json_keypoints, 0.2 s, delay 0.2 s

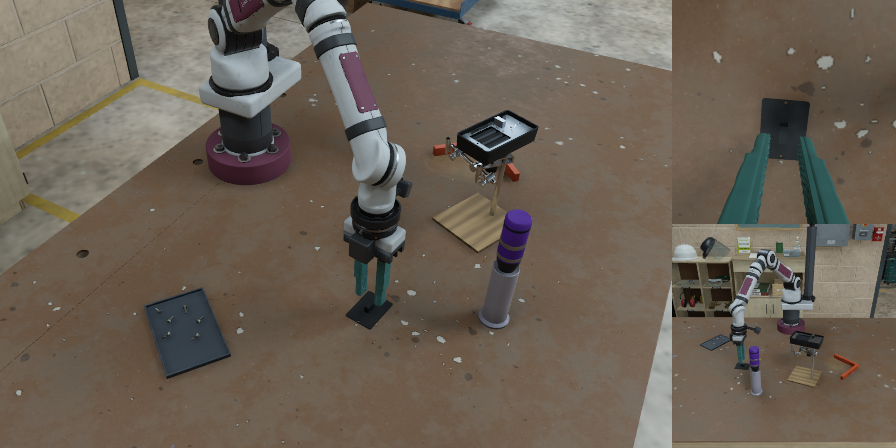R 402 -241 42, 0 0 -100, 99 -13 0, 24. Camera 682 -855 767, -37 66 -66, 87 49 1
{"arm": {"points": [401.4, -240.3, 162.5, 379.6, -237.7, 42.4, 423.5, -243.6, 42.5]}}

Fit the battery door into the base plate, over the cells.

{"arm": {"points": [401.4, -240.4, 144.6, 379.6, -237.9, 24.5, 423.6, -243.5, 24.6]}}
